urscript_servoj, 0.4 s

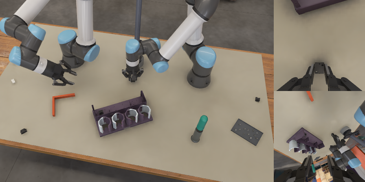R joints -20 -12 116 71 57 -110, 401 -259 1022, -25 67 -70, -93 3 36, 42. L joints 58 9 134 142 90 -106, 158 9 791, 0 0 -100, 27 -96 0, 26. Camera 1122 219 2011, -58 -11 -81, -19 98 0
servoj([-0.3446, -0.2099, 2.0247, 1.2424, 0.9943, -1.9173]) # right
rq_move(128) # right
servoj([1.0113, 0.1506, 2.3400, 2.4858, 1.5684, -1.8531]) # left
rq_move(178) # left

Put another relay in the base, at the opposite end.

servoj([1.0120, 0.1511, 2.3389, 2.4860, 1.5686, -1.8503]) # left
rq_move(216) # left
